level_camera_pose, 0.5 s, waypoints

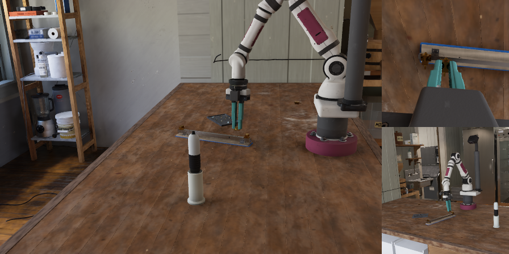R 154 448 1376, -4 100 -9, -88 1 47, 11. Camera 516, -1 31 95, 100 4 0
R538612594496600491412501547011

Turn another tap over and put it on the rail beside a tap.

R539614594496600492412500547008
